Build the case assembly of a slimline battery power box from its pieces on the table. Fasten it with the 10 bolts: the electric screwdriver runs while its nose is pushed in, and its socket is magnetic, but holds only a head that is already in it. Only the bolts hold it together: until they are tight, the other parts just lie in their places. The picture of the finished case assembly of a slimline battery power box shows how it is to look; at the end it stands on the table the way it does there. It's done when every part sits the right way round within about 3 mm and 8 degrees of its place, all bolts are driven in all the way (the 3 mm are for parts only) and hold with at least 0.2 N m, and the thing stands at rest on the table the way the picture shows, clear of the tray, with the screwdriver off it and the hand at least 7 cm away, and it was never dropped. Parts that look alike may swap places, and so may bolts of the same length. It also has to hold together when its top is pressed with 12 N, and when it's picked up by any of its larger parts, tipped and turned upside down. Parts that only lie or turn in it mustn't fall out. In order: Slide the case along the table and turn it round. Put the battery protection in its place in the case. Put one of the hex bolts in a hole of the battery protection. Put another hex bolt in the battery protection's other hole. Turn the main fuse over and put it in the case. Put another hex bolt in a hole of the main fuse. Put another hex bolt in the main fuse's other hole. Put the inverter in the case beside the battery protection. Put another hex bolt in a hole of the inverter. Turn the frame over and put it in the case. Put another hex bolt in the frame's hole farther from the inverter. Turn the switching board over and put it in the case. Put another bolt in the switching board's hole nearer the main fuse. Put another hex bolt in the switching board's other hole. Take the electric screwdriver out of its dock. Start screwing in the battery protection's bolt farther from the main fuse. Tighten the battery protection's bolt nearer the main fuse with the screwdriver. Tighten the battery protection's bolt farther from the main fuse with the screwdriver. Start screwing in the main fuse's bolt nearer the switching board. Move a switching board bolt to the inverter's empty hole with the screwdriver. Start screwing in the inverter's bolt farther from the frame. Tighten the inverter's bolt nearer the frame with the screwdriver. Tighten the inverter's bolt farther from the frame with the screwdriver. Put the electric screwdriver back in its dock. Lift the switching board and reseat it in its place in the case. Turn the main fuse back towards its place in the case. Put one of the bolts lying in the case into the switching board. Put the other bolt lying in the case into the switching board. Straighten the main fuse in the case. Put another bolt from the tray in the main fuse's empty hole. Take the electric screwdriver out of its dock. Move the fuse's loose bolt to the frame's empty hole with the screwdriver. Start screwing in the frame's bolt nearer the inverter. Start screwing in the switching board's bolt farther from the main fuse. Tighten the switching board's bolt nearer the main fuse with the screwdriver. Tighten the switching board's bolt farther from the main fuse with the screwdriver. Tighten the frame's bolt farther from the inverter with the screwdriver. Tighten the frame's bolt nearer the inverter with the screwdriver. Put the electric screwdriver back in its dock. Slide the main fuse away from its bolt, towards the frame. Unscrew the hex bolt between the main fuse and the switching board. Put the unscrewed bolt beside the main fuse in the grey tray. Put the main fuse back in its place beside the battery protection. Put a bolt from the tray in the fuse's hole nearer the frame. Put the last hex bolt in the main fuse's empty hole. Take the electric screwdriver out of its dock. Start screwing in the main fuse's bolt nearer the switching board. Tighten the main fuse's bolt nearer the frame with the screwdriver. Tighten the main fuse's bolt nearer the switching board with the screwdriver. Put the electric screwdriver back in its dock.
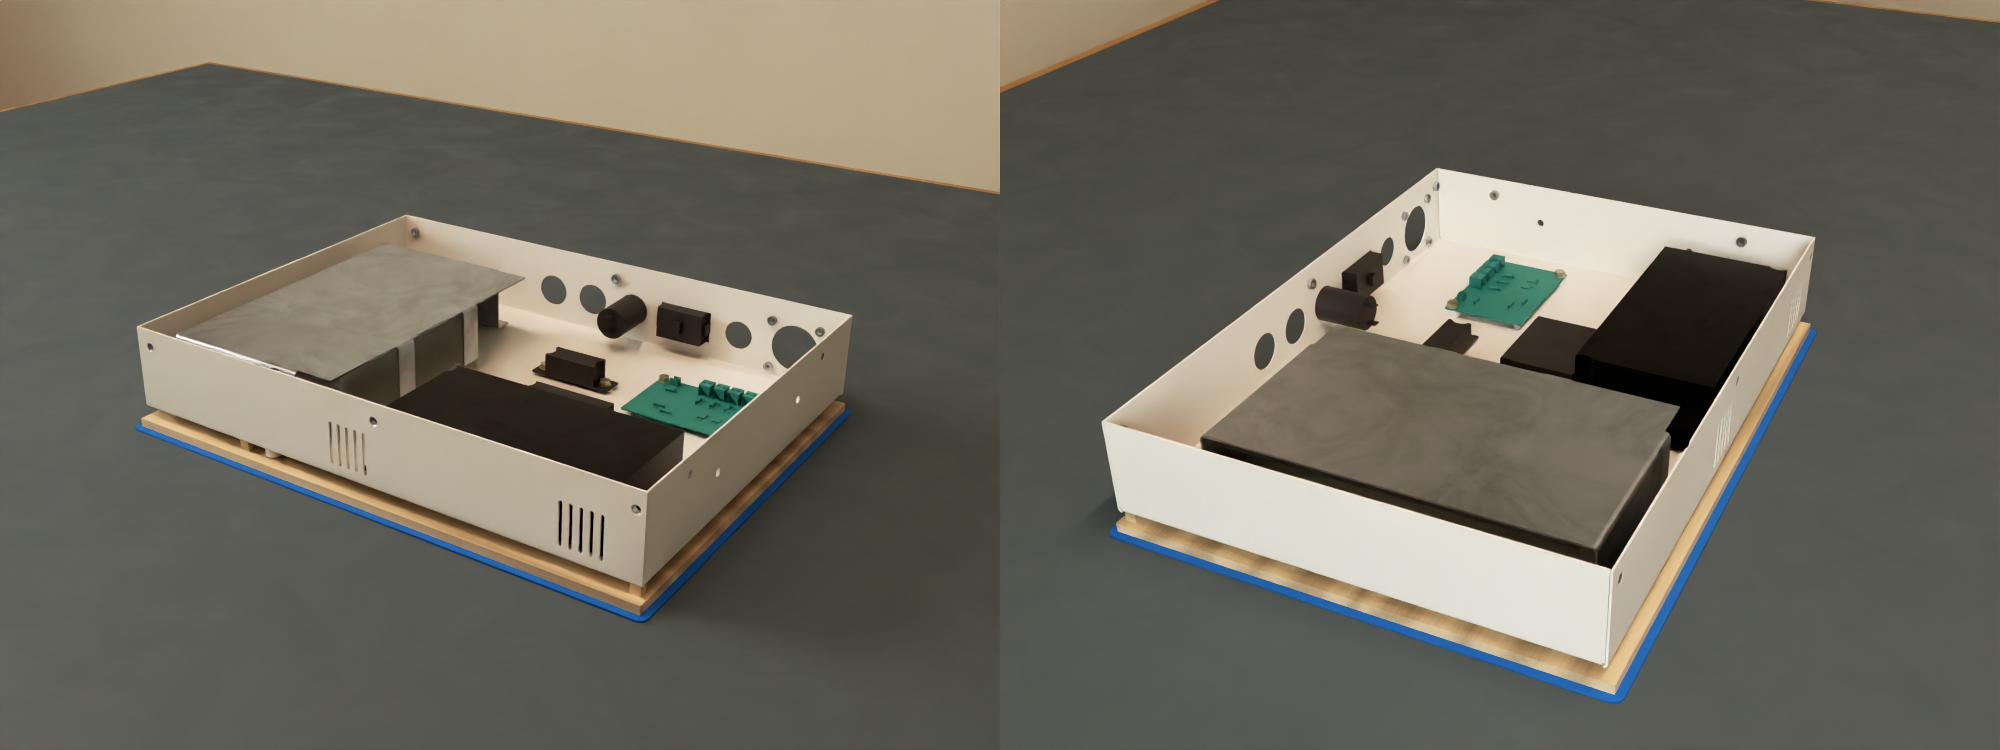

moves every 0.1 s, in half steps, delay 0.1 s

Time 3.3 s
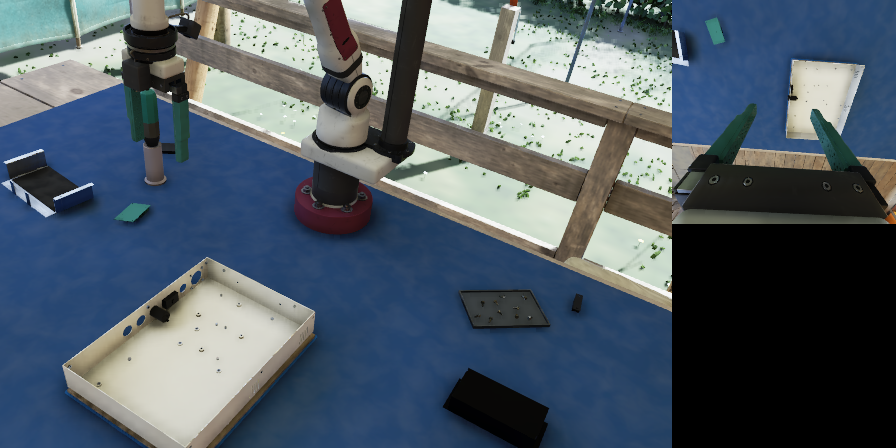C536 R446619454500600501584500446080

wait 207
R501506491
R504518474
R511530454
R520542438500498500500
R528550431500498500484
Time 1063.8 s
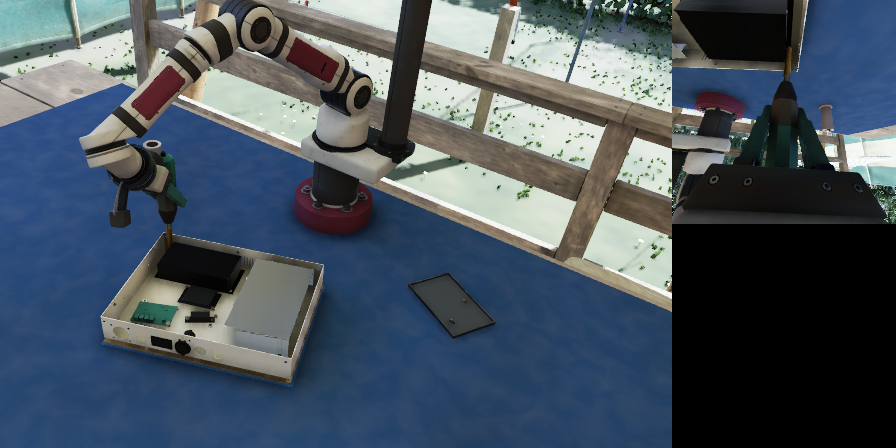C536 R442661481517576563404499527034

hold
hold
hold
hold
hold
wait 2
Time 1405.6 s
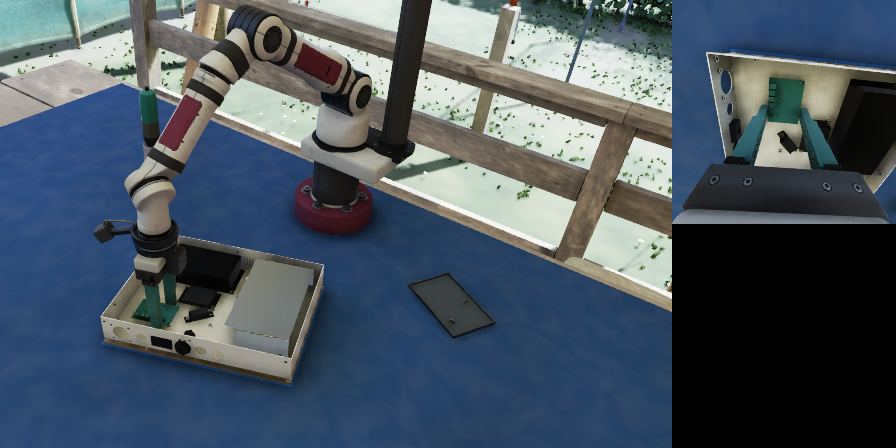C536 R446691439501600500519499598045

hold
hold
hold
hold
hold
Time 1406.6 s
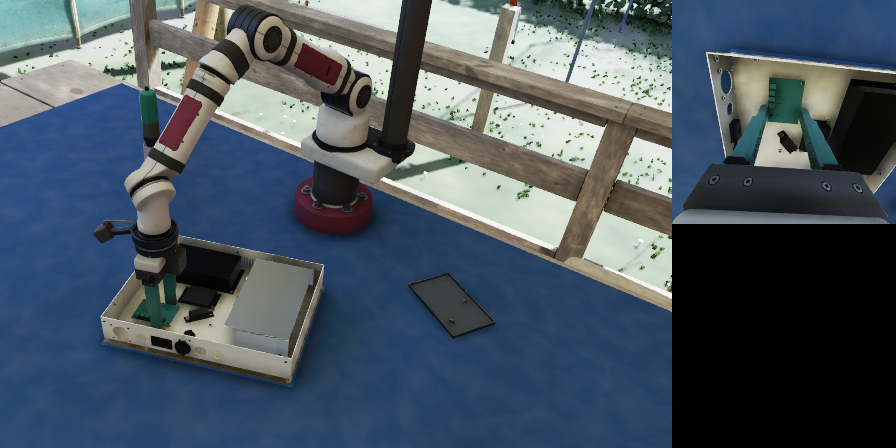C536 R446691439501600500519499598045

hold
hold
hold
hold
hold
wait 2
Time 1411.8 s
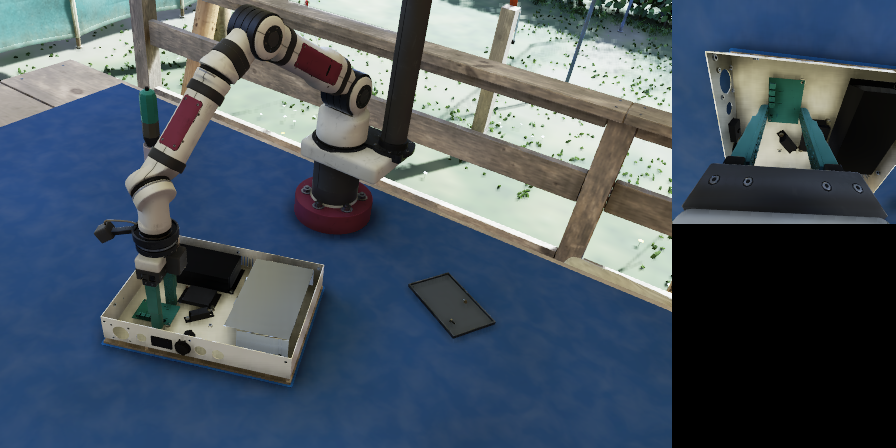C536 R447691439501600501519499598045

hold
hold
hold
hold
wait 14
R500500500500500500514
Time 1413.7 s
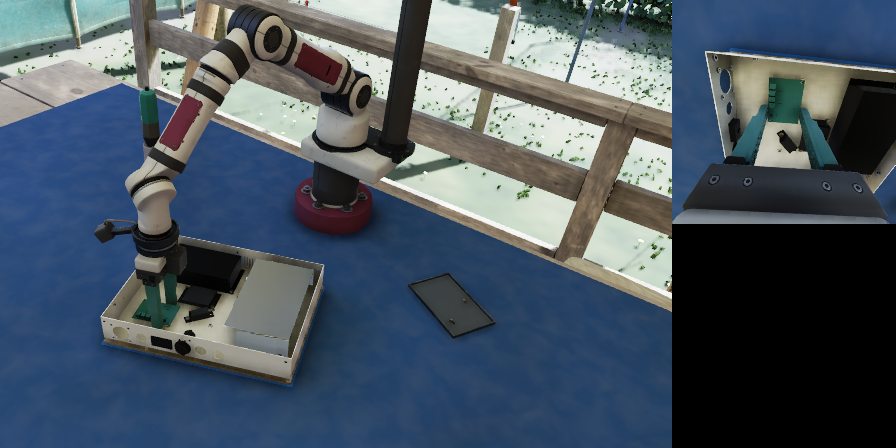C536 R447691439501600501519499598045

R500500500500500500508
hold
hold
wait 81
R500488500
R500472500500502500500
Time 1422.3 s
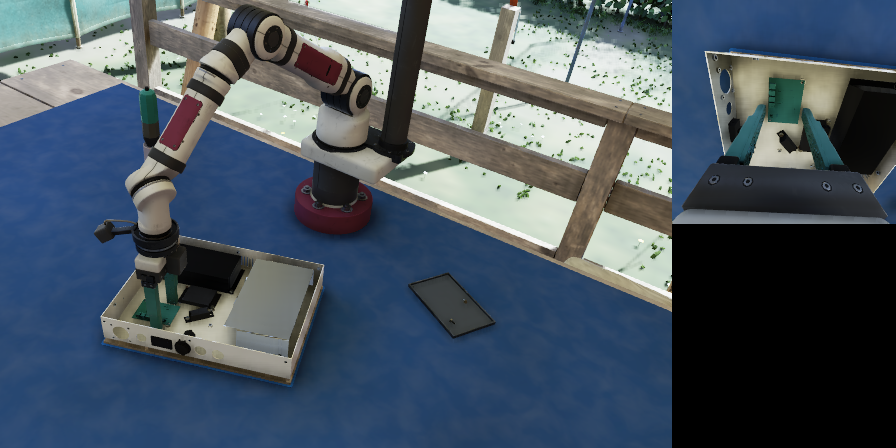C536 R447690439501600501519499598053

R500470500500512500500
R506478499500526500503
R508486499501540498500
R510490497501554498493
R511494498503562500493
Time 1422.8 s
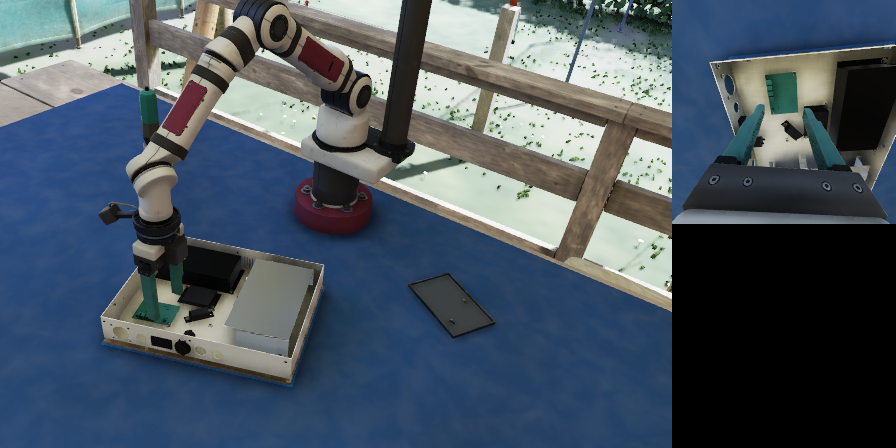C536 R448684439501600500541499591056

R511498498503564500500
R510498500500562500493
R512498501500562500500
R511496498503564500500
R511496498503564500493
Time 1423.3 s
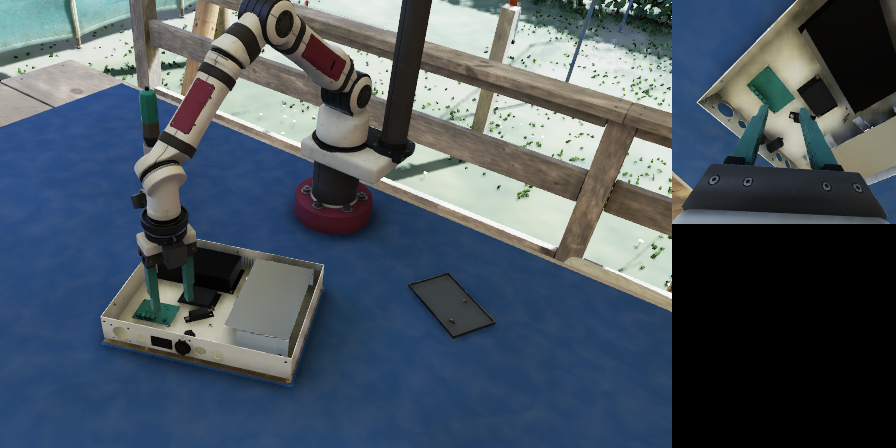C536 R451683439501600501585499552042

R511498498500564500493
R513498499500564500493
R513498499501564498495
R513498499501564498500
R513498499500564500500
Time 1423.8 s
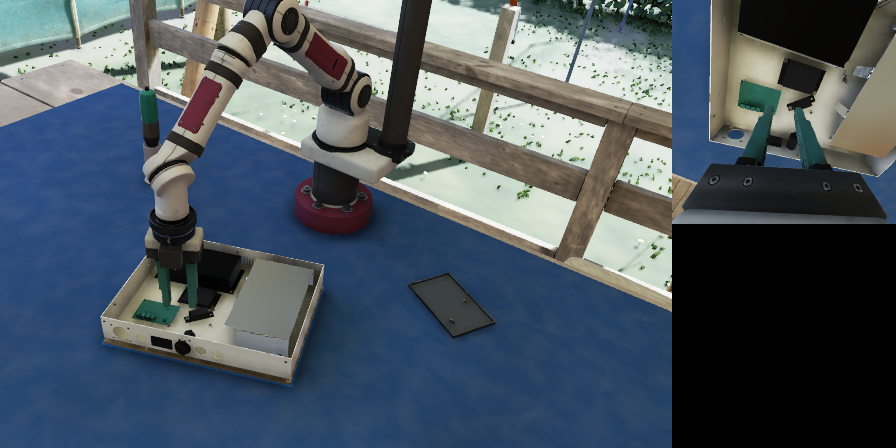C536 R454683438501600501600499494030

R513496499500564500500
R513496499501564498500
R512498501501564498500
R510498500502562501500
R511498498502562501500
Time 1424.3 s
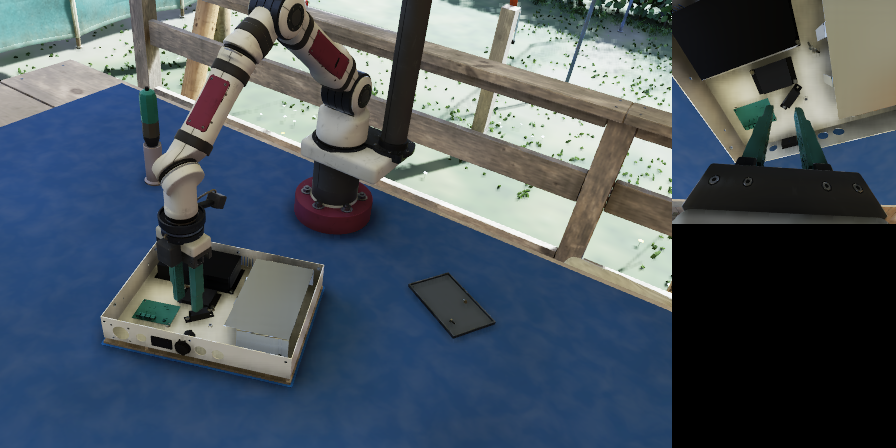C536 R457682438501600500579499438030

R510498500500556500500
R508500499500548500500
R506508499500532500500
R504516501500518500500
R502512501
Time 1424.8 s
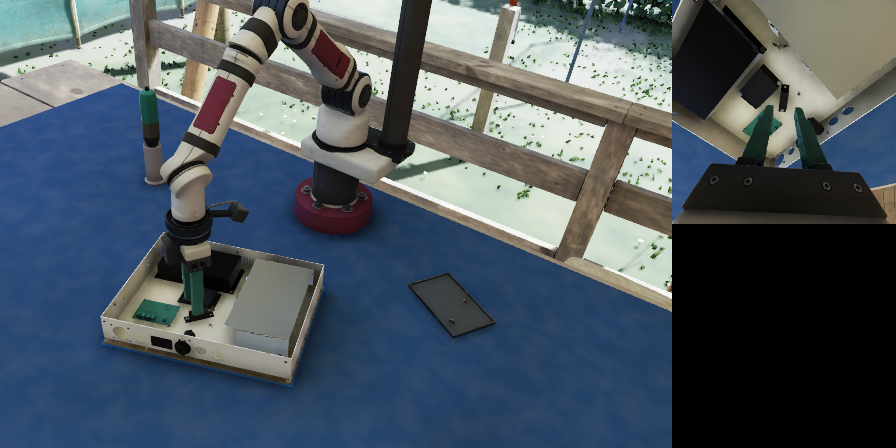C536 R460683438500600500547500412030

hold
R500500500
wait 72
R500502500500500500493
R500508500
R502514501498500499500
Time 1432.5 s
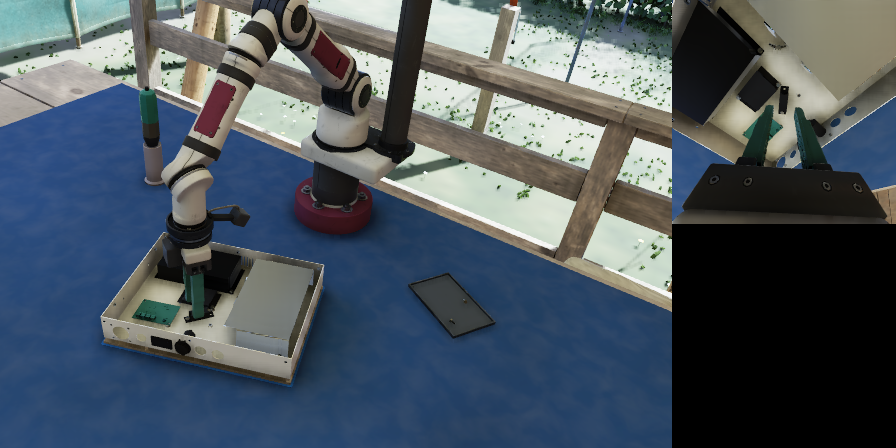C536 R460684438500600500545500411028

R502514501498500499497
R499510502
hold
R500502500
hold
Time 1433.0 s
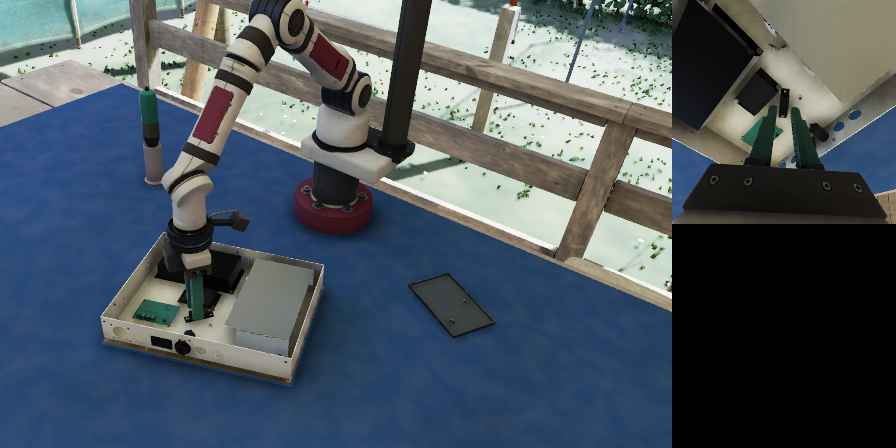C536 R460687438501600500545499411020

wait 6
R499504502502500501500
R499506502
R499506502
R500506500
R500508500
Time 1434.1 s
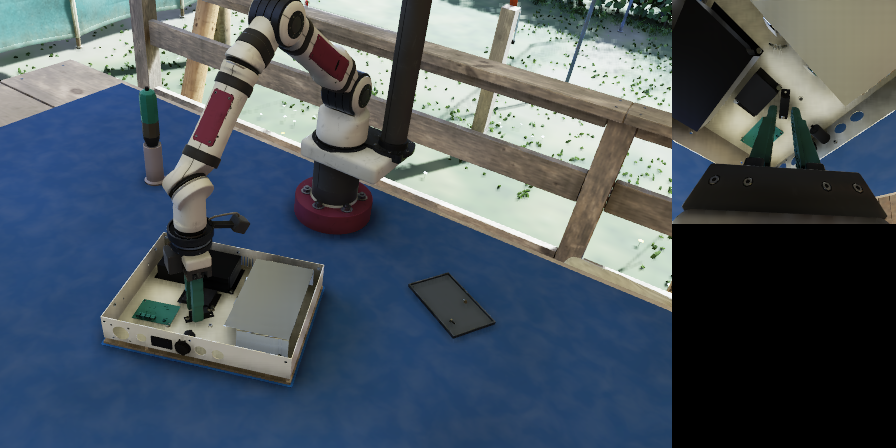C536 R460688438501600500545500411020

R500506500
R500506500
hold
R498504499
hold
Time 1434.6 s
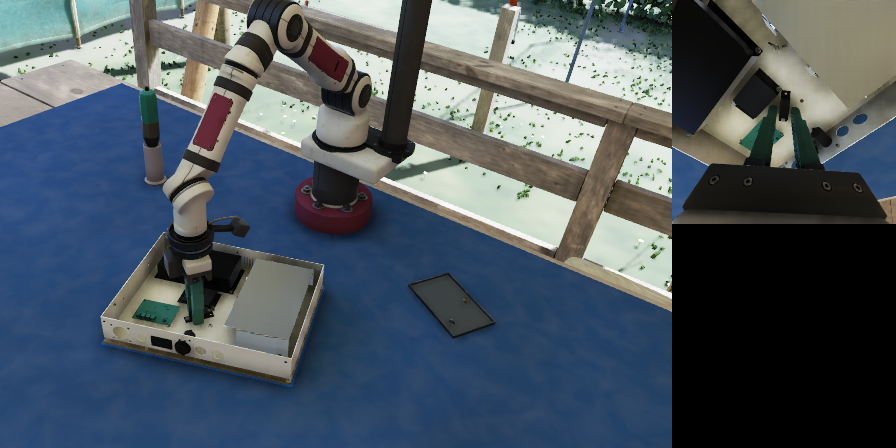C536 R460690438501600500545500411020

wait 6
R500500500500500500497
hold
hold
R500500500500500500497
hold
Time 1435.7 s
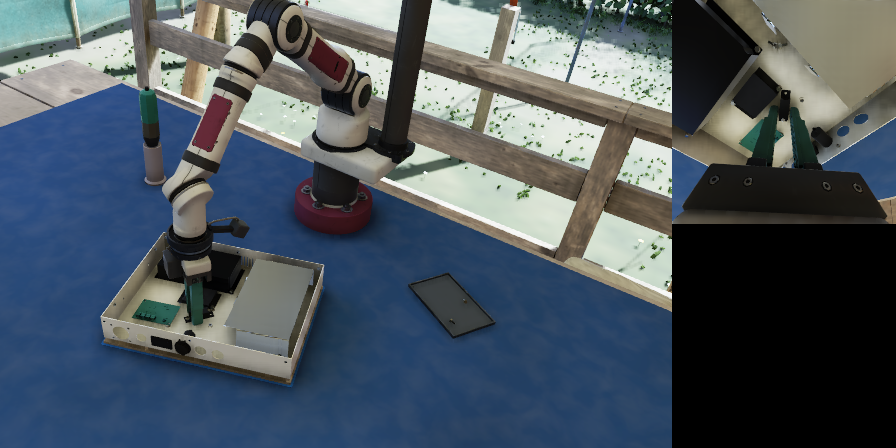C536 R460690438501600500545500411017

R500500500500500500497
hold
R500500500500500500497
hold
hold
